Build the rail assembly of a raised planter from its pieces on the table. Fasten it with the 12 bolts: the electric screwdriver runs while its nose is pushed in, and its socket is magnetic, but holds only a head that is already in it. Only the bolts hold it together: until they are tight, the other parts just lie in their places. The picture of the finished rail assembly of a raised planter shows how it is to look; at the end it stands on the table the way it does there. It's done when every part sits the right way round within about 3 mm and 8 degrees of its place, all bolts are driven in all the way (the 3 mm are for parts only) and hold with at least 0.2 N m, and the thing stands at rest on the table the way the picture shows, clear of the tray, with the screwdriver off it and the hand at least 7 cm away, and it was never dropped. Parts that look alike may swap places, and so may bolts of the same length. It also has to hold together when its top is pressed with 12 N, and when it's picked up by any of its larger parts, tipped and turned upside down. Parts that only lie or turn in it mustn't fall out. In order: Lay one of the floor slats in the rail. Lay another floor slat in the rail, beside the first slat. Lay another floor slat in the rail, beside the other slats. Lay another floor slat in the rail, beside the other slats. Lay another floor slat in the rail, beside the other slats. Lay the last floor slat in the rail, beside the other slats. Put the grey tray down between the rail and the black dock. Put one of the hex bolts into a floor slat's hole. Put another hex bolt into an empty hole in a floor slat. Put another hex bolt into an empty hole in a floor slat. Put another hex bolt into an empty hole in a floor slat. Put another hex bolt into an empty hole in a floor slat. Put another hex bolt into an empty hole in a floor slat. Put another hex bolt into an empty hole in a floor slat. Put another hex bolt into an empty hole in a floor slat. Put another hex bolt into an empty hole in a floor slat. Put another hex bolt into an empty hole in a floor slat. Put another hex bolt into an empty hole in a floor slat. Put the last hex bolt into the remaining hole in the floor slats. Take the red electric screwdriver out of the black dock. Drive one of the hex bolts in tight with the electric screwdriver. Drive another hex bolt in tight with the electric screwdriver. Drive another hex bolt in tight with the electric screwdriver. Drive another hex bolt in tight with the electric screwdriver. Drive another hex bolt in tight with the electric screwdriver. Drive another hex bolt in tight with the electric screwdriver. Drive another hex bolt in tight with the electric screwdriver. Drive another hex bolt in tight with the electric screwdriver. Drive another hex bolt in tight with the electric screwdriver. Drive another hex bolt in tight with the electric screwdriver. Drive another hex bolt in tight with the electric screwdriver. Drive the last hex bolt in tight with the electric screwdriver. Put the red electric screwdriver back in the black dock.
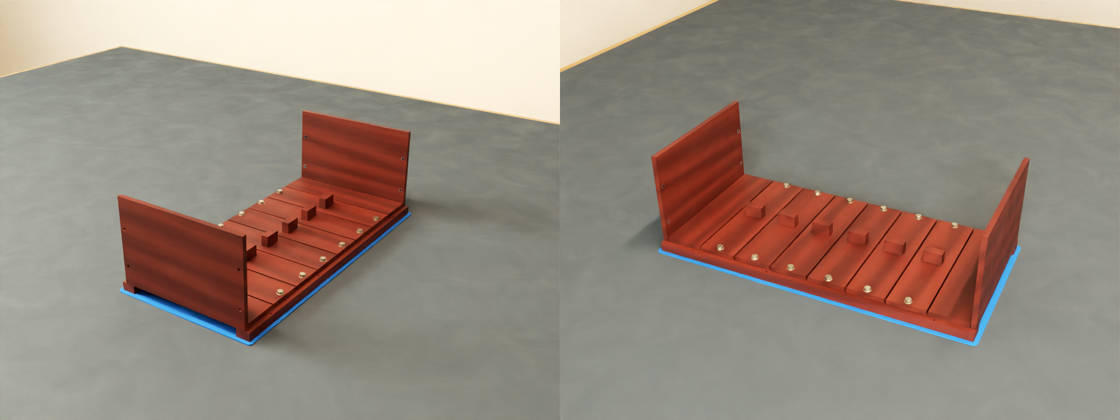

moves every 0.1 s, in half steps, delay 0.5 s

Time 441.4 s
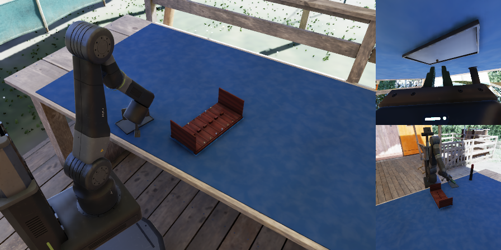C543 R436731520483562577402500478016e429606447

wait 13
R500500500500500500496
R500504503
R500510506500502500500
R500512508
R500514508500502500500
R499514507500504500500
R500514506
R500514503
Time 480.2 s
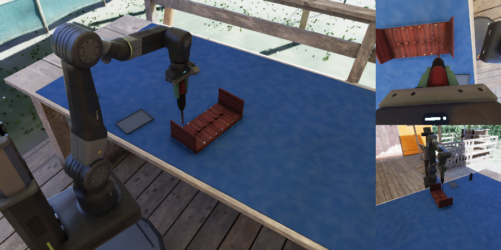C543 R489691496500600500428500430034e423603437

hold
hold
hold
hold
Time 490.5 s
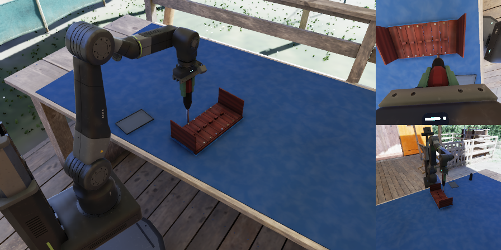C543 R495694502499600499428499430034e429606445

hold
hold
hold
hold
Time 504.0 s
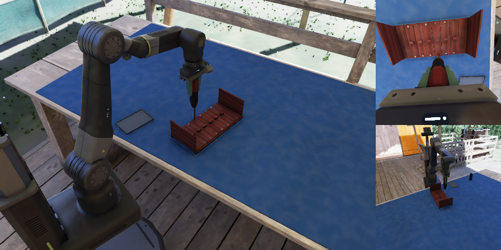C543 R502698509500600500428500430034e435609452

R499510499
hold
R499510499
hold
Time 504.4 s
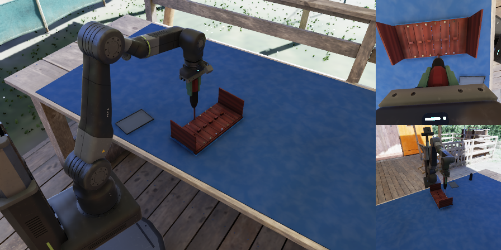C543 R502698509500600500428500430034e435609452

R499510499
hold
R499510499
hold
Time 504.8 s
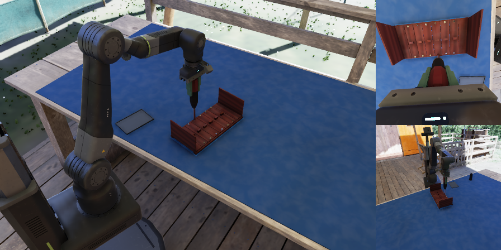C543 R502698509500600500428500430034e435609452

hold
R499510499
hold
R499510499
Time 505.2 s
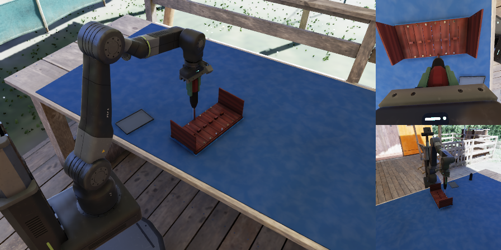C543 R502698509500600500428500430034e435609452

hold
R499510499
hold
R499510499
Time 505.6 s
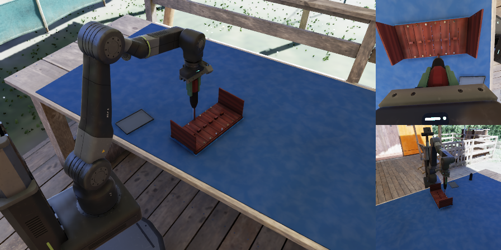C543 R502698509500600500428501430034e435609452

hold
R499510499
hold
hold
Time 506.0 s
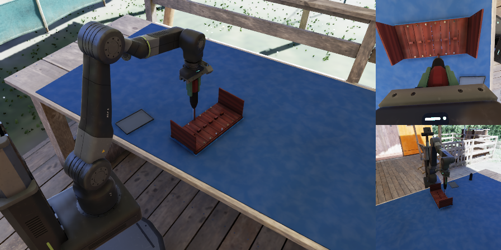C543 R502698509500600500428501430034e435609452

R499510499
hold
hold
R499510499
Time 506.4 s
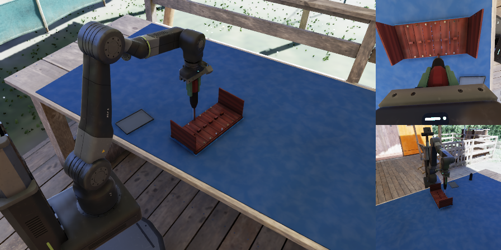C543 R502698509500600500428501430034e435609452

hold
hold
hold
hold
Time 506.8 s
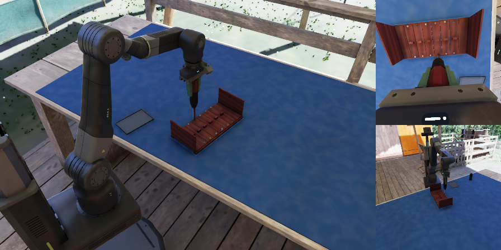C543 R502699509500600500428501430034e435609452

hold
hold
hold
hold
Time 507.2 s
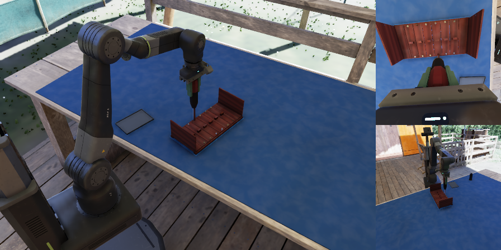C543 R502699509500600500429501430034e435609452

hold
hold
hold
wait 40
R500492500
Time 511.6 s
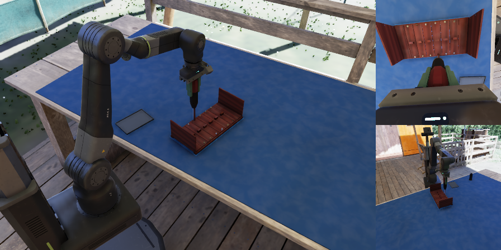C543 R502699509500600500428501430034e435609452

R500462500
R506456506
R516470515
R523494522
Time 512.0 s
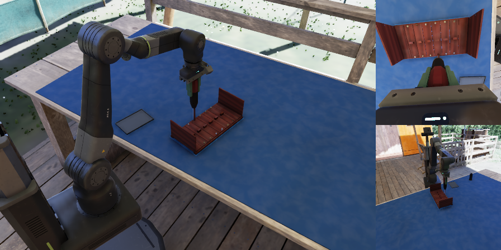C543 R502699509500600500428501430034e435609452

R526500525
R522502521
R513506512
R506506506
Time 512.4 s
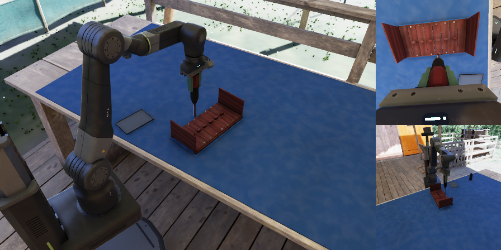C543 R503692510500600500428500430034e435609451

hold
hold
hold
hold
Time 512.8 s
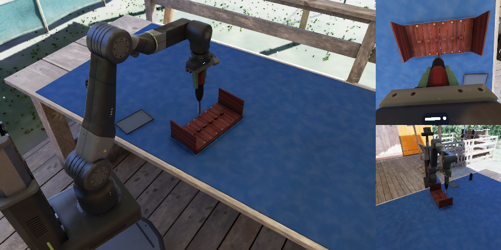C543 R508693515500600500428500430034e439612456

hold
hold
hold
hold
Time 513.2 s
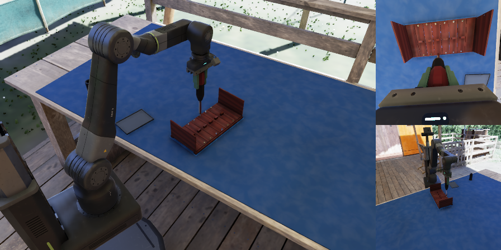C543 R509694516500600500428500430034e440612457

hold
hold
hold
hold
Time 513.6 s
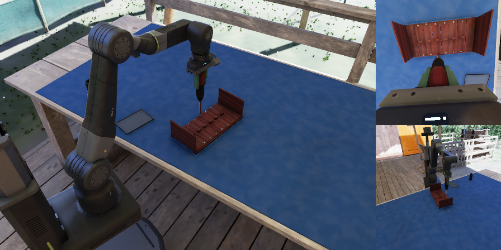C543 R509694516500600500428500430034e440612457

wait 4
R499498499
R497504497
R498506496
R498504496
R499502499
R499504499
R499506499
R499508499
hold
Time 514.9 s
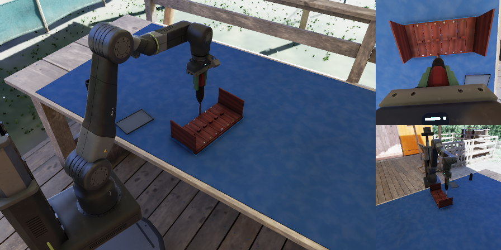C543 R509696515500600500428500430034e440612457

R500506497
R499506499
R499506499
R499506499
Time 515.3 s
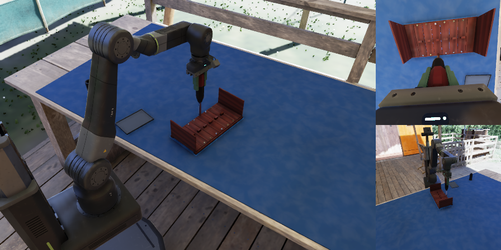C543 R509696515500600500428500430034e440612457

R499506499
R499508499
hold
hold
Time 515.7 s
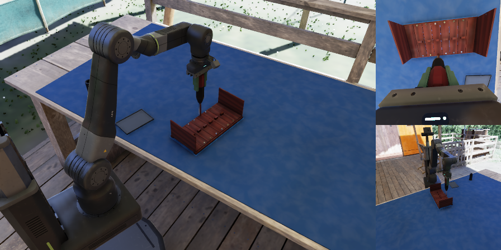C543 R509697515500600500428500430034e441612457

R499506499
R499508499
hold
hold
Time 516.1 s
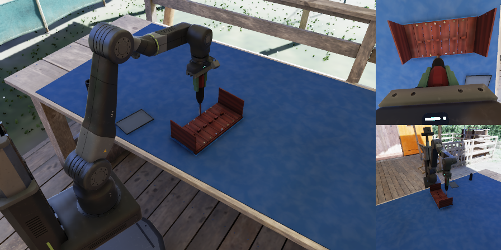C543 R509697515500600500428500430034e441613458

R499508499
hold
hold
R499508499
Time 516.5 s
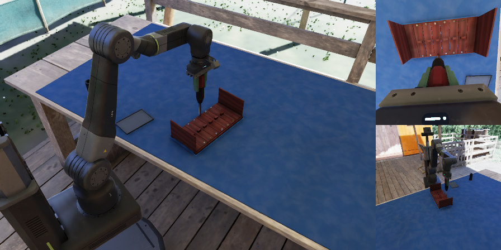C543 R509698515500600500428500430034e441613458

hold
R499510499
hold
R499508499
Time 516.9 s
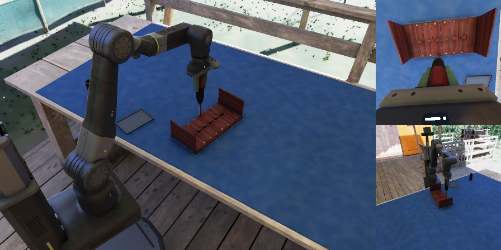C543 R509698515500600500428500430034e441613458

hold
R499508499
hold
R499508499
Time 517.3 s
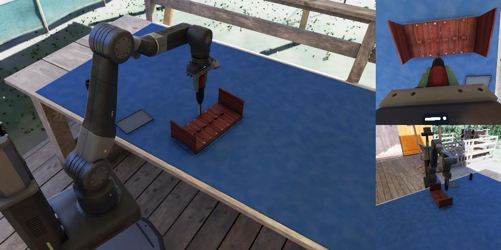C543 R509698515500600500428500430034e441613458

hold
R499510499
hold
R499508499
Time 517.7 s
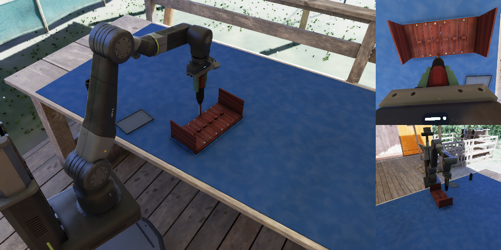C543 R509698515500600500428500430034e441613458

hold
hold
R499508499
hold
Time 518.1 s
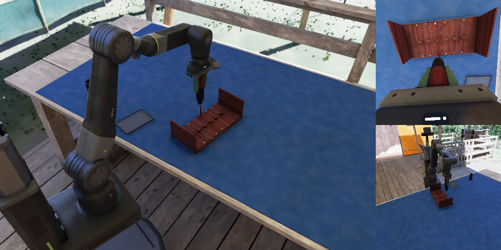C543 R509698515500600500428500430034e441613458

R499508499
hold
hold
R499508499
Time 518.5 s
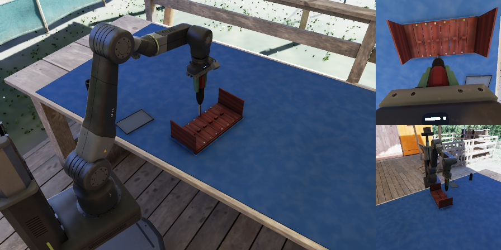C543 R509698515500600500428500430034e441613458

hold
hold
R499508499
hold
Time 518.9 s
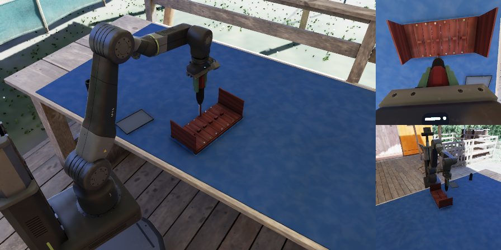C543 R509698515500600500428500430034e441613458

R499508499
hold
R499512499
R499508499
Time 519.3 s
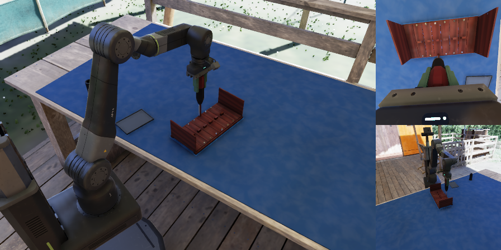C543 R509698515500600500428500430034e441613458

hold
hold
hold
hold
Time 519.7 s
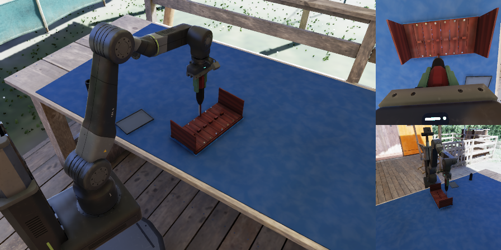C543 R509699515500600500429500430034e441613458

hold
hold
hold
hold
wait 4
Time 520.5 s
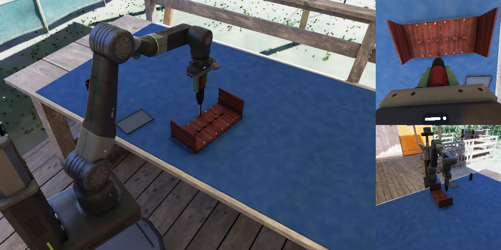C543 R509699515500600500428500430034e441613458

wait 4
R499498499
R499468499
R501452501
R512464511500500500500
R522488521
R527498526
R525498523
